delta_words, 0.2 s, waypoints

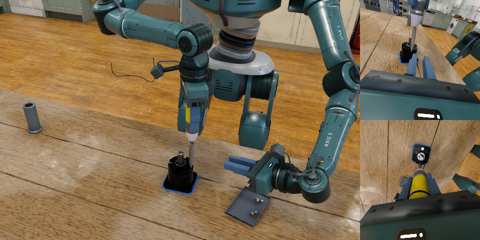R 36 468 712, 1 100 0, -14 0 99, 34. L 137 569 674, -79 20 59, 60 0 80, 16. Base. Camera 676, 1 55 84, 100 -1 0

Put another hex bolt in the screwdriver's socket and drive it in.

R up 1 tipaway 0 close 12 L right 0 tipaway 0 close 7 B500500500
